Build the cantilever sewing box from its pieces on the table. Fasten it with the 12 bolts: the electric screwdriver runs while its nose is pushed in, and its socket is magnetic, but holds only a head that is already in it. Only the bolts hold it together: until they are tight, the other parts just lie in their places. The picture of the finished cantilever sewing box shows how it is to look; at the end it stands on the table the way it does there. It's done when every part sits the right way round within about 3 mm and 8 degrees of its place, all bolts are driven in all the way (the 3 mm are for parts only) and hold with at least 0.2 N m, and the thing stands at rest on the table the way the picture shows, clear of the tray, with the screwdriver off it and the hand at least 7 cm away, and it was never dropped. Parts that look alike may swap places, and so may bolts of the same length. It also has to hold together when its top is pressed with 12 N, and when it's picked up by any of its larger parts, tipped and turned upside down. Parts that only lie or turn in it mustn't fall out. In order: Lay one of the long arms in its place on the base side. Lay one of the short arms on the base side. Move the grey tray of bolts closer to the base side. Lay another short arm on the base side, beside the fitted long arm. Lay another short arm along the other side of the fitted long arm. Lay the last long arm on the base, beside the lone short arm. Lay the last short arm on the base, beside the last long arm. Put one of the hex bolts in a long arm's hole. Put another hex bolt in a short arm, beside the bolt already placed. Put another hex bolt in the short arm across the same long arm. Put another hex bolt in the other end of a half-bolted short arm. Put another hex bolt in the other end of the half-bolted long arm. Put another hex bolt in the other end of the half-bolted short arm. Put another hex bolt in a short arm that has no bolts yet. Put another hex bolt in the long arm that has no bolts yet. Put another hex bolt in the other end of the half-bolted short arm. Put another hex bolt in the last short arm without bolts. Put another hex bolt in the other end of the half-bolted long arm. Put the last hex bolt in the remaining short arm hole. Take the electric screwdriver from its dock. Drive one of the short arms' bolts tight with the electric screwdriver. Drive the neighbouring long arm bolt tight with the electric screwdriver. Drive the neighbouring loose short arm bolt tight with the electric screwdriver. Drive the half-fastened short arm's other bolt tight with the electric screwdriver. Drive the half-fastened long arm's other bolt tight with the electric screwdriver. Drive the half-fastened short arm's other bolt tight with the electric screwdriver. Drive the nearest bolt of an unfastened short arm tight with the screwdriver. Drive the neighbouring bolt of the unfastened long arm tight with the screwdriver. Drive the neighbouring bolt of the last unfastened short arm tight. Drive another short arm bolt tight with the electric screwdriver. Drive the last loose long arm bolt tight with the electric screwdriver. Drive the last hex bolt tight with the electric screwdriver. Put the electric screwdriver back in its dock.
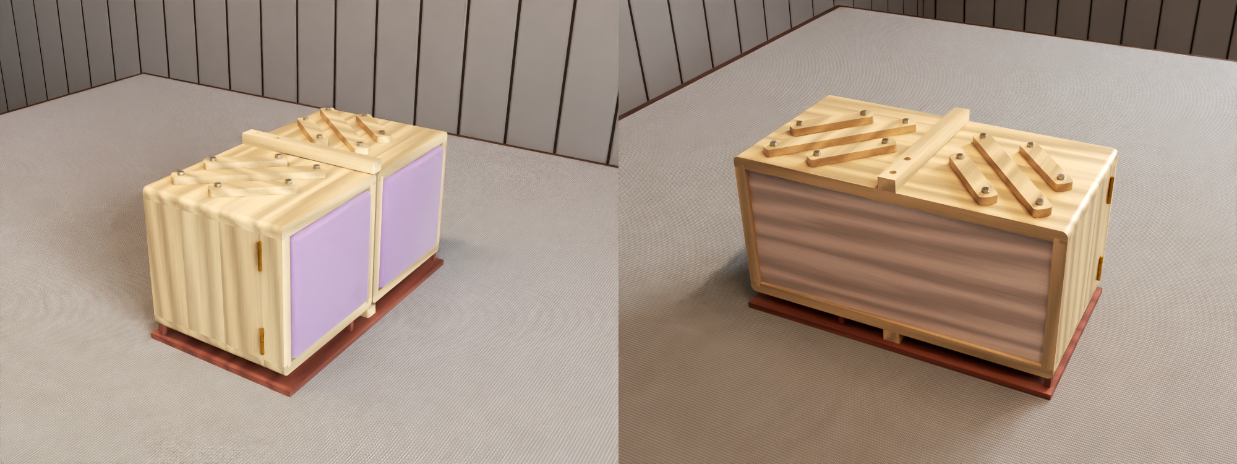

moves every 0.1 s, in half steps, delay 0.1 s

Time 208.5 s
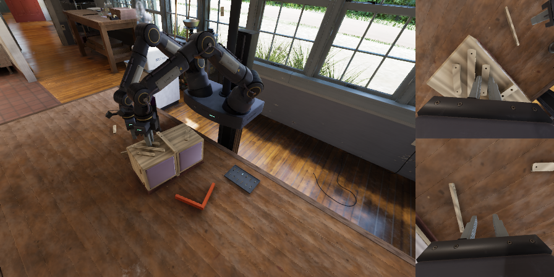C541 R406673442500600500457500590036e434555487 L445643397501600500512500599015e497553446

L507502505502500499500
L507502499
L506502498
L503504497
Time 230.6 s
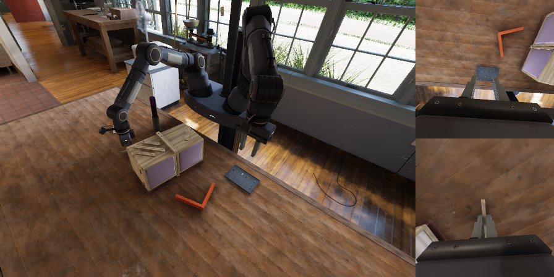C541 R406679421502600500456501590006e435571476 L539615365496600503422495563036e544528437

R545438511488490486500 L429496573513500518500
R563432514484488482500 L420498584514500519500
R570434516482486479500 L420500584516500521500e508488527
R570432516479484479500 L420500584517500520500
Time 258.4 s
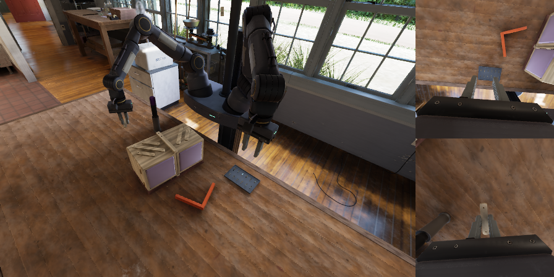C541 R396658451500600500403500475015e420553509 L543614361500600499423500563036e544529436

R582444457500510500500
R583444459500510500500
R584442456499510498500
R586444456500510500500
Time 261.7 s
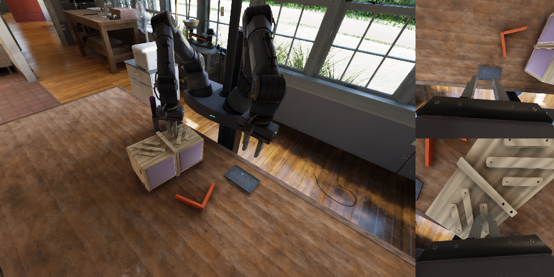C541 R466642415500600500400500501015e454545483 L544614361500600499423500563036e544529436

R501506502
R497504505
R495502507
R495502507
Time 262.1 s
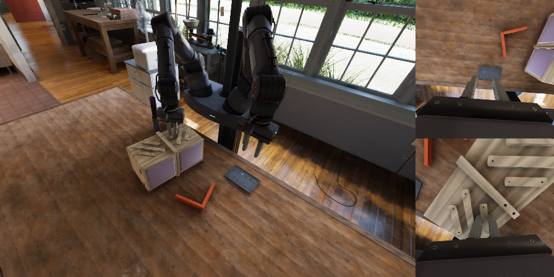C541 R466643415501600500400501501015e454545482 L544614361500600499423500563036e544529436

R499502508
R498504507
R498506504
R498506501
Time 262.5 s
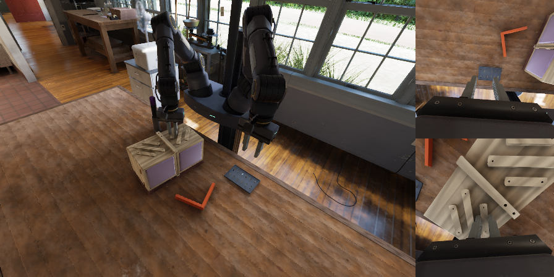C541 R467643415501600500400501501015e453545483 L544614361500600499423500563036e544529436

R499504498
hold
hold
hold
hold
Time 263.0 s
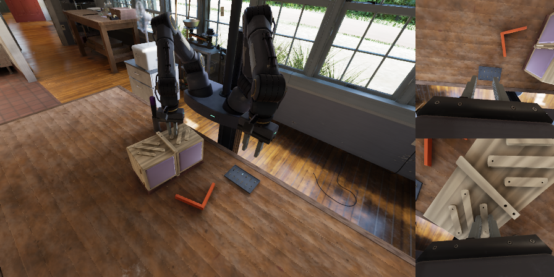C541 R466643415501600500400501501015e454546482 L544614361500600499423500563036e544529435

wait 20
R500498500
R500490503
R505482506
R515478508
R519482510
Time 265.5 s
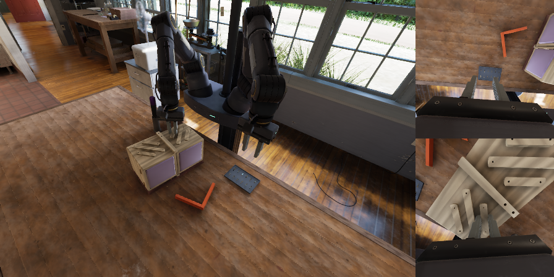C541 R467641415500600500400500501015e454545483 L544614361500600500423500563036e544529436

R519488507
R511492506500488500500
R504496505500472500500
R500498503500452500500
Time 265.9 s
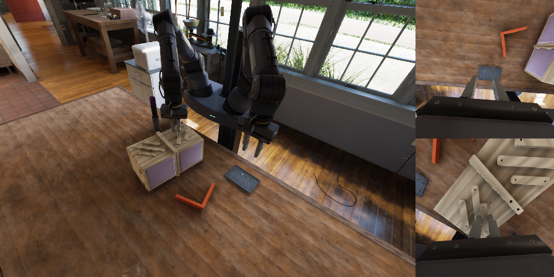C541 R470639416500600500400500495015e455543484 L544614361500600500423500563036e544529436

R498500501500436500500
R498498501500418500500
R500498503499406498500
R500498503499394498500
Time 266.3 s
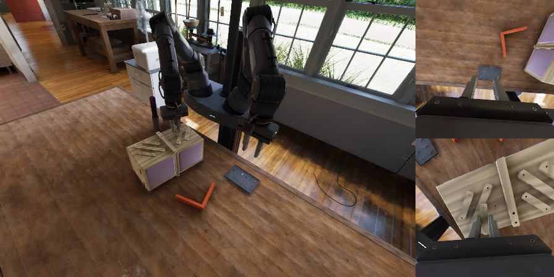C541 R470639416500600501415501447015e452545484 L544614361500600499423500563036e544529436

R500498503498390501500
R500498503498388501500
R501498504500388500500
R500500503500386500500
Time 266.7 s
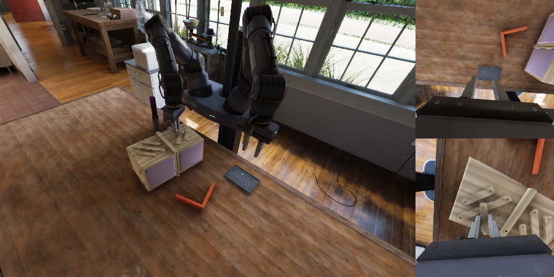C541 R470639416500600500478500403015e446548484 L544614361500600499423500563036e544529436

R500498503499384498500e468528497
R500498503499384498500
R500500503500386500500
R500500503498390501500
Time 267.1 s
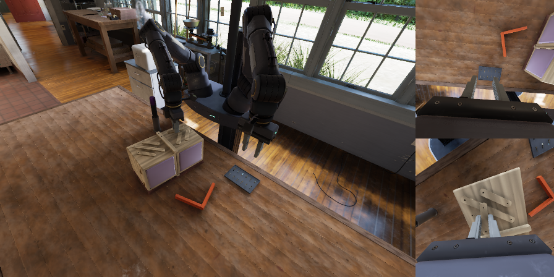C541 R470639417501600501564500423015e439554483 L544614361500600499423500563036e544529436

R500498503497394500500
R501498504500410500500
R500500503500424500500
R501500502500444500500
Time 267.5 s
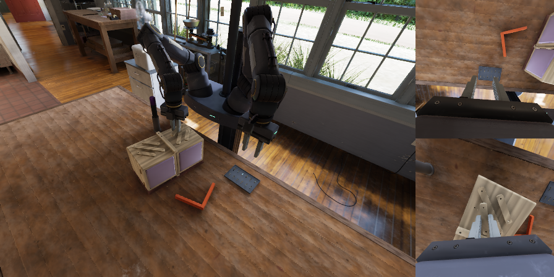C541 R470639416500600500598500480015e435558483 L544614361500600499423500563036e544529436

R500498503500460500500
R500498503500476500500
hold
hold
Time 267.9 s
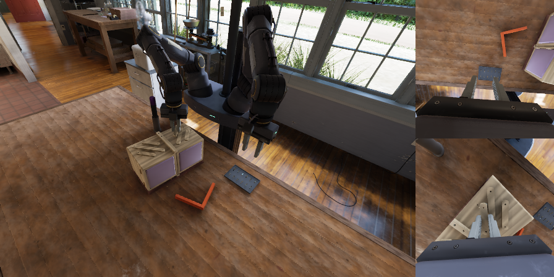C541 R470639417500600501600500499015e435559483 L544614361500600499423500563036e544529436

hold
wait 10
R491504502
R481510503
R479516503e484516500
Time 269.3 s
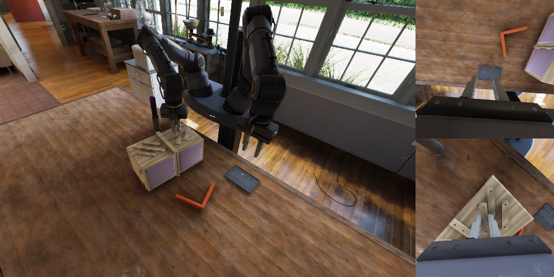C541 R469640416500600501600500499015e434560483 L544614361500600499423500563036e544529436

R487516501
R493514501
R498510501
R498504504
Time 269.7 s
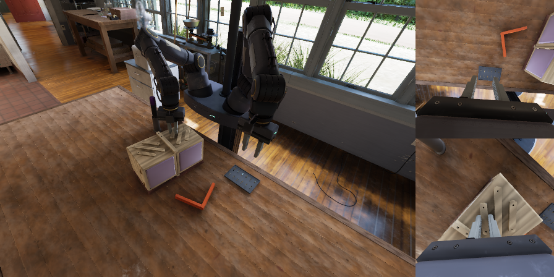C541 R467643416500600501600500499015e432562483 L544614361500600499423500563036e544529436

R495504507
R497504508
R501504507
hold
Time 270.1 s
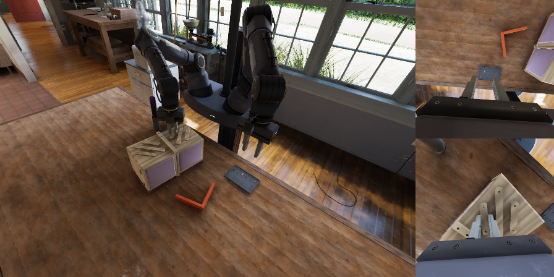C541 R466643417501600500600499499015e432562483 L544614361500600500423500563036e544529436

R501502504
R500502500
R500502497
R500502497
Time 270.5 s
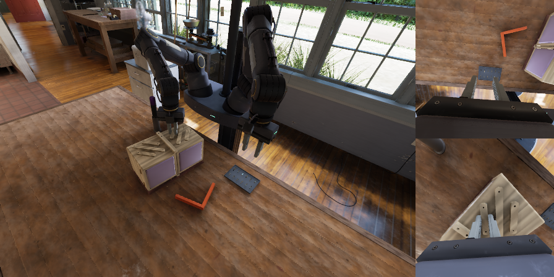C541 R466643416500600500600500499015e432562483 L544614361500600499423500563036e544529436

hold
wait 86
R500502503
R501502504498500501514
R501502504498500501508
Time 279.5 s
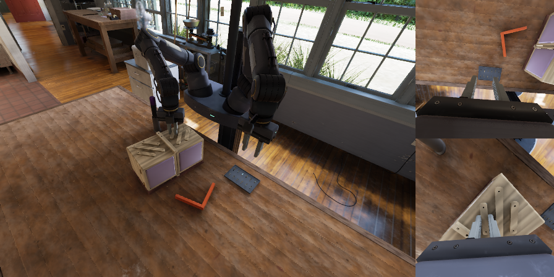C541 R466643416500600501600500499015e432562483 L544614361500600499423500563036e544529435

hold
R501502504
R500492503 L501502504502500499477
R498476501500504500500 L501514504505500496500
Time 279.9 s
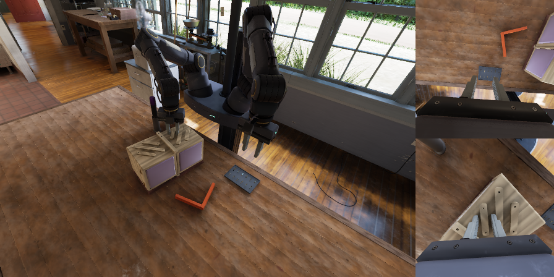C541 R466644417500600501600500499027e432562483 L544614361500600499423500563036e544529436

R494460502500514500513 L501528504511502491500
R482454513500530500500 L502546509517502483500
R469456525499546498500 L503562513521504479500
R456468538500556500500 L503572516526504475500e437562449
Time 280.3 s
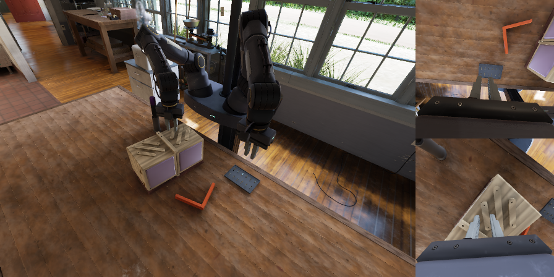C541 R465637417500600501599500488024e432558486 L544620362506600507423501564013e539533431

R452476545500564500500 L506578516529504472500
R449480548500566500500 L508582515530504471500
R450480549500566500500 L509580516529504472500
R450478552500566500500 L507582517529504472500
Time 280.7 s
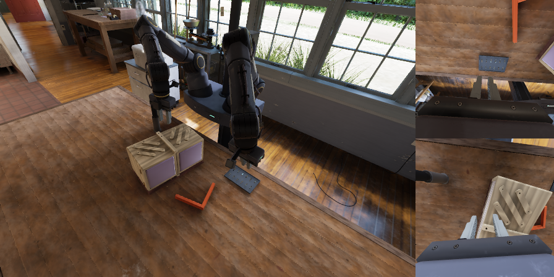C541 R455632426500600500585500448036e430551496 L545636364525593526425502566013e527547420

R449480551500566500500 L506582516529504472500
R450482549500564500500 L506580516530504474500
R450484549500564500500 L505582514530502474500e469622455
R447482549500566500500 L503580513530502474500
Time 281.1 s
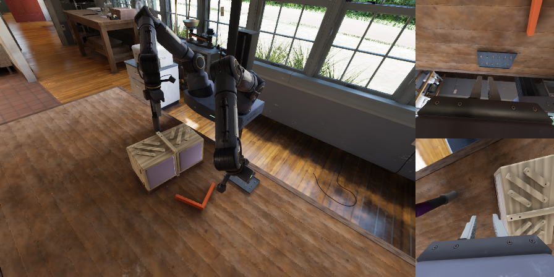C541 R443628437500600500546500411036e429542511 L546656368546576546428502569013e517574407

R447482549503564500500 L503576513529504475500
R450484549503564500500 L505570514527504476500
R450484549500566500500e504486544 L505560514523502480500
R450484546500566500500 L502544509514500488500
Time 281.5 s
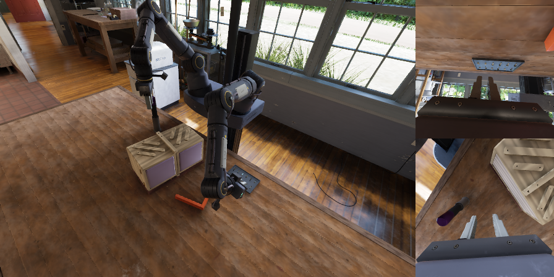C541 R433624447500600500501500400036e431537521 L547671370559556558430500571013e517599402

R447484549500566500500 L502530506506500495500
R447484549500566500500 L501516502
R447484549500566500500
R447486546500566500500
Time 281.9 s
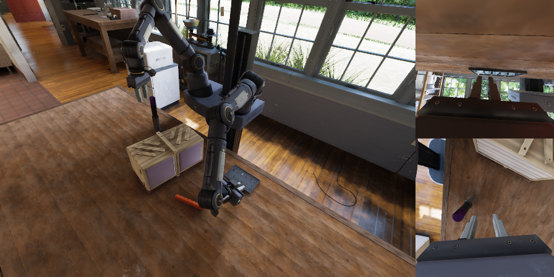C541 R422621456500600500455500411036e433534530 L547677370561551561430500571013e518605401

R446488548500566500500
R447490549500566500500
R449490551501564502500
R451490551501564502500
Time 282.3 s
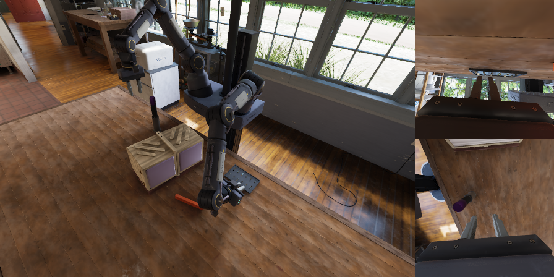C541 R411619466500600500419500442036e436531535 L547677370561551561430500571013e518605401

R451490551500564500500
R449490551500566500500
R447492549500566500500
R450492549500566500500
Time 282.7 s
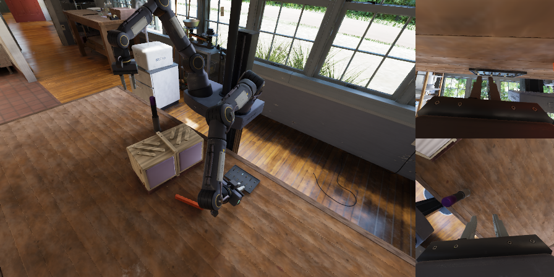C541 R401618475500600500402500479036e438530539 L547677370561551561430500571013e518605401

R450492552500566500500
R450490552500564500500
R450488549500564500500
R453490547500562500500
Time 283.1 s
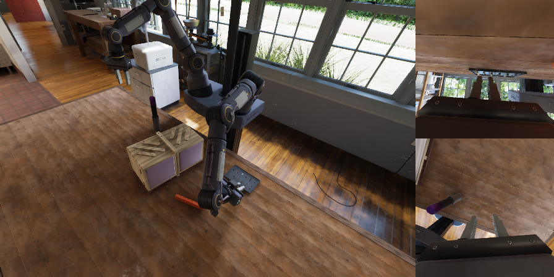C541 R391616485500600500403500526036e439530541 L547677370561551561430500571013e518605401

R461494540500552500500
R470496529501538502500
R482498519501524502500
R494498508500510500500
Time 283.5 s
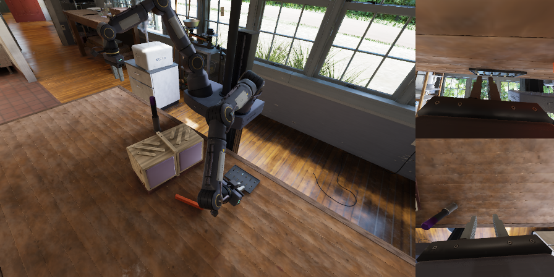C541 R382615493500600500420500560036e438530542 L547677370561551561430500571013e518605401

hold
hold
hold
hold
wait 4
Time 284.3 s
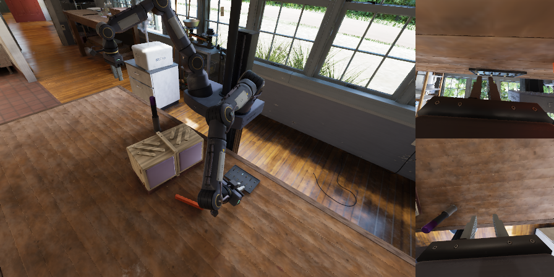C541 R381615493500600500422500563036e438530542 L547677370561551561430500571013e518605401

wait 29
L504500505
L515502514
L524504521
L528506526
L527506524
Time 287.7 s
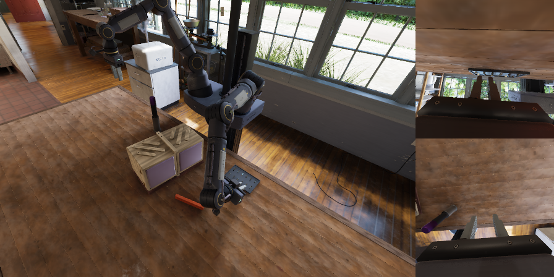C541 R381615493500600500422500563036e438530542 L550678373561551561430500571013e517603401

L521506518
L515508511
L509508508
L507510508
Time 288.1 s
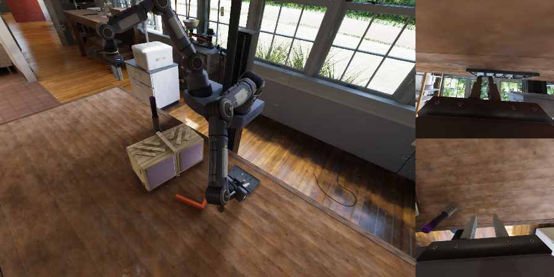C541 R381615493500600500422500563036e438530542 L554680376561551561430500571013e516600402

L507510508
L505508506
L504504505
L501502502500500500487
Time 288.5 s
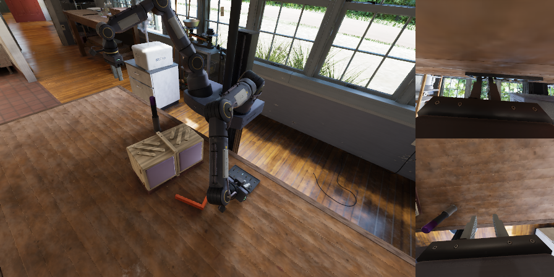C541 R381615493500600500422500563036e438530542 L555681377561551561430500571013e516601402

hold
hold
hold
hold
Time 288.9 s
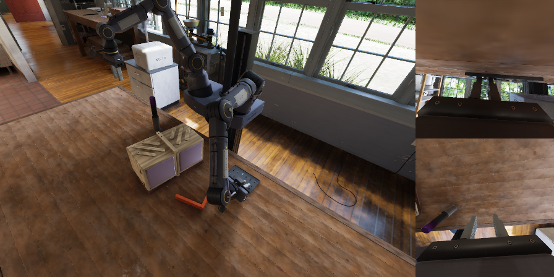C541 R381615493500600500422500563036e438530542 L555681377561550561430500571006e517601401

hold
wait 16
L500498503
L497486503497500503500
L488468505493500504500
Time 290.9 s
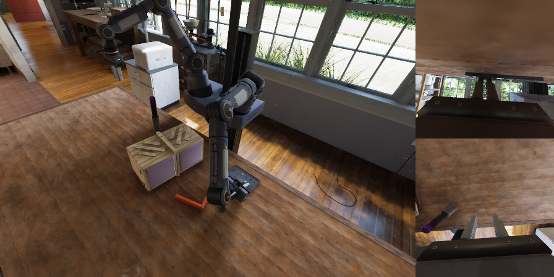C541 R381615493500600500422500563036e438530542 L555681378561551561430500571006e516600402

L464448508486498505500e470436526
L443436511478496509500
L429428510475496511500
L426428509475496514500
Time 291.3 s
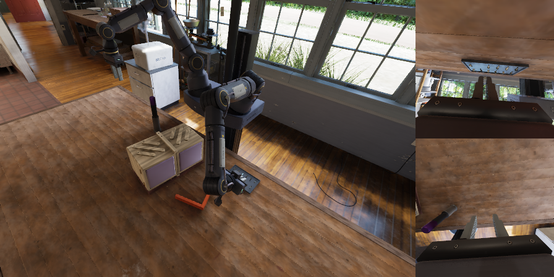C541 R381615493500600500422500563036e438530542 L546670379557561555428505570006e510583409

L426430509475496514500
L423430512472494514500e479418561
L421428511472494514500
L423428512474494515500
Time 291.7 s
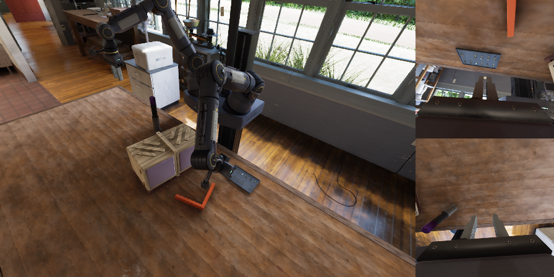C541 R381615493500600500422500563036e438531542 L530656381549575543425511566006e506565421

L421426511474494515500
L420430512474494515500
L416434510474494515500
L411438511473492518500e498456561
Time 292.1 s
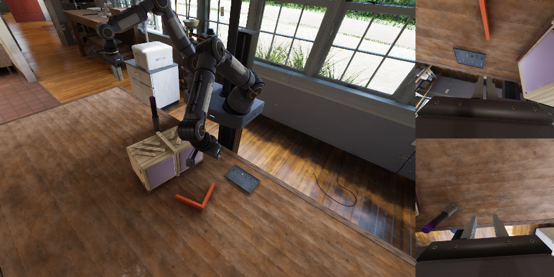C541 R381615493500600500422500563036e438531542 L513641383539587529421515560006e506551434

L409444511473492518500
L402450509472492519500
L400460508472492519500
L396470509472492519500
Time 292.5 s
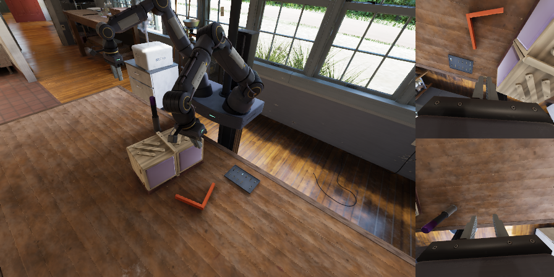C541 R381615494500600500422500563036e438530542 L496631385527595515417515553006e506545444

L393480512472492519500
L390490511473492521500e473508545
L393502512474492522500
L396512512476492521500
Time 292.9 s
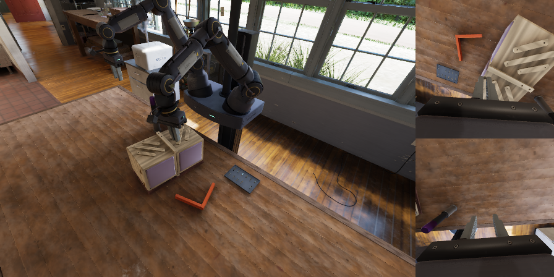C541 R381615494500600500422500563036e438530542 L470626387512599495411513544006e501545456

L393518514476492521500
L396520515477492520500
L397518513477494520500
L401518512477494520500e462540536
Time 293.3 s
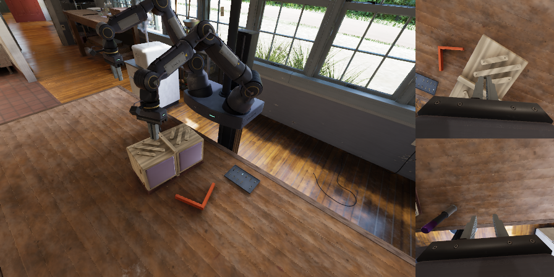C541 R381615494500600500422500563036e438530542 L448630390499598479407507537006e494551463

L414518512480494520500
L431518510485496516500
L461522505492498509500
L484524500
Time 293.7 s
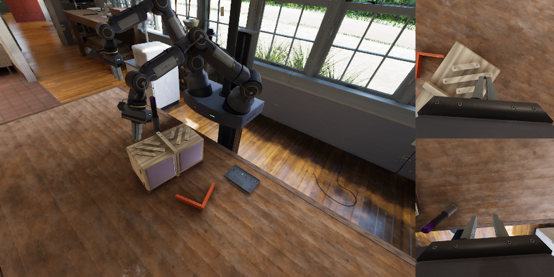C541 R381615494500600500422500563036e438530542 L431634392488594467406500533006e488558468

L499516498498500501500
hold
hold
hold
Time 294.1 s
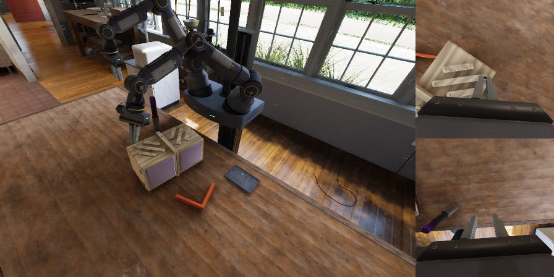C541 R381615493500600500422500563036e438530542 L429637392488593466406500533006e487559468

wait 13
L503502500
L504506499
L504510499
L504510499
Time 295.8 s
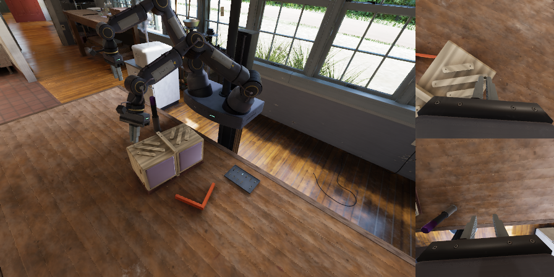C541 R381615494500600500422500563036e438530542 L430638392488593466406500533006e487559467

L504508499
L504506499
L504504502
hold
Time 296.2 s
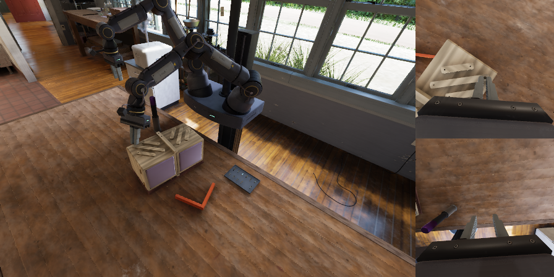C541 R381615494500600500422500563036e438530542 L430640392488593466406500533006e487560467

hold
hold
hold
hold
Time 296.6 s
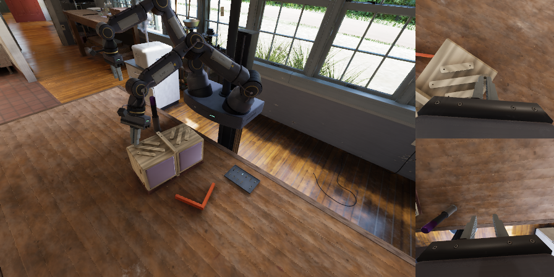C541 R381615494500600500422500563036e438530542 L430640392488593466406500533006e487560467

hold
L503502497
hold
L504504499
hold
L504504499
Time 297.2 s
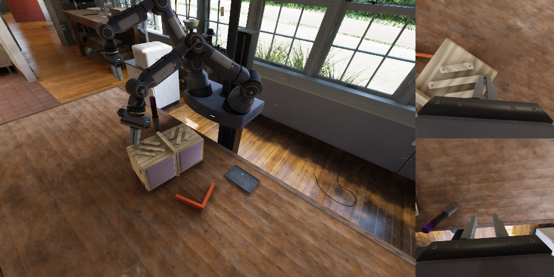C541 R381615494500600500422500563036e438530542 L430641392487593466406499533006e487560467

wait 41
L504498499500500500515
L504498499500500500514
hold
hold
